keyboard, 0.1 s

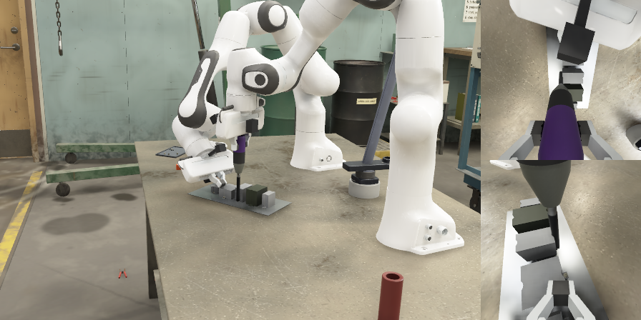R -53 533 1606, 52 57 -63, -78 2 -63, 0. L 5 393 1550, -1 100 0, 58 0 82, 37. Camera 1346, 0 27 96, 100 -1 0

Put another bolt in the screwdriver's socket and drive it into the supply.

L> d1 r3 x37
